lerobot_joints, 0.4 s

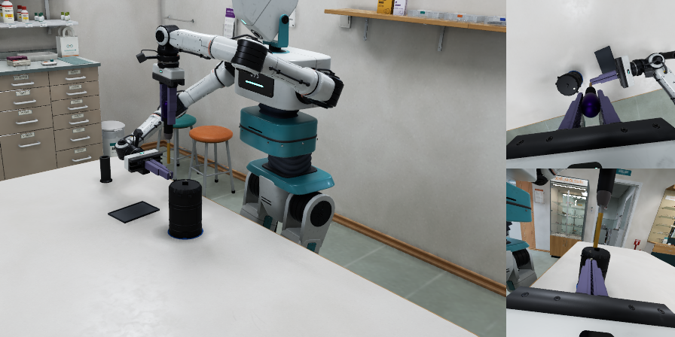R joints 43 39 -65 68 -29 73 -109, 441 -60 158, -18 98 -8, 98 18 0, 2. L joints 113 2 -93 76 -68 93 -107, 443 -49 351, 2 -1 -100, 0 -100 1, 35. Torso joints 400. Base. Camera 1179 1447 805, -55 -76 -35, -82 57 4
{"right_j1.pos": 43.1, "right_j2.pos": 39.2, "right_j3.pos": -65.2, "right_j4.pos": 68.4, "right_j5.pos": -29.2, "right_j6.pos": 73.0, "right_j7.pos": -108.9, "right_grip.pos": 1, "left_j1.pos": 112.9, "left_j2.pos": 2.3, "left_j3.pos": -93.4, "left_j4.pos": 75.7, "left_j5.pos": -67.8, "left_j6.pos": 93.0, "left_j7.pos": -106.6, "left_grip.pos": 27, "t1.pos": 400.4, "forward.pos": 0.0, "left.pos": 0.0, "turn_left.pos": 0.0}

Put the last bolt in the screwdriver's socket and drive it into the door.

{"right_j1.pos": 43.1, "right_j2.pos": 39.2, "right_j3.pos": -65.2, "right_j4.pos": 68.5, "right_j5.pos": -29.2, "right_j6.pos": 73.0, "right_j7.pos": -108.9, "right_grip.pos": 0, "left_j1.pos": 111.9, "left_j2.pos": 2.8, "left_j3.pos": -93.9, "left_j4.pos": 77.7, "left_j5.pos": -68.6, "left_j6.pos": 91.7, "left_j7.pos": -105.5, "left_grip.pos": 0, "t1.pos": 400.4, "forward.pos": -0.1, "left.pos": 0.0, "turn_left.pos": 0.0}
